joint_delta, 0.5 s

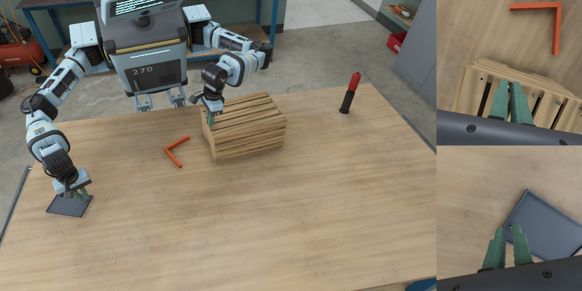R joints 101 44 -72 67 76 -89 4, 616 -378 44, 0 0 -100, 30 -96 0, 12. L joints 115 38 -75 100 92 -95 -24, 524 157 181, 1 -15 -99, -100 -9 0, 6. Torso joints 368. Base. Camera 1342 -26 931, -66 17 -73, 30 95 -4

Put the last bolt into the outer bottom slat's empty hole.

R499500500499500501500500 L503502488503498507501510 T501
